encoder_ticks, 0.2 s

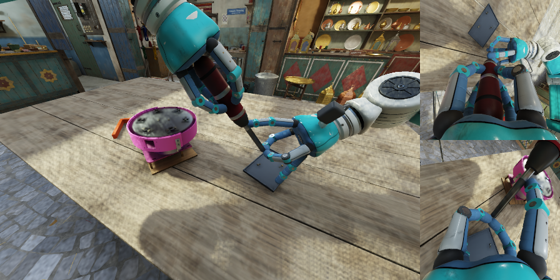R joints 45 49 -62 99 115 -44 34, 399 -74 119, -10 84 -54, 98 1 -17, 0, tips 0 -5 111, 75 0 122, 0 5 110, -85 0 118. L joints 67 44 -61 117 -100 60 43, 392 11 237, 6 -61 -79, 76 -49 43, 23, tips 0 19 122, 19 0 122, 0 -18 122, -16 0 122. Torso joints 474. Base. Head 7 37. Camera 163 11 321, 80 10 -60, 13 -99 0
2557,2605,1338,3177,3354,1547,2431,0,0,-5,111,75,0,122,0,5,110,-85,0,118,2805,2546,1352,3377,913,2729,2540,23,0,19,122,19,0,122,0,-18,122,-16,0,122,474,0,0,2048,2130,2465

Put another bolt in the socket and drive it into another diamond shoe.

2557,2606,1338,3177,3354,1547,2431,0,0,1,106,75,0,122,0,-5,102,-85,0,118,2800,2544,1360,3380,907,2736,2627,8,1,-5,107,-17,-1,96,7,15,98,14,-1,102,474,0,0,2048,2129,2465
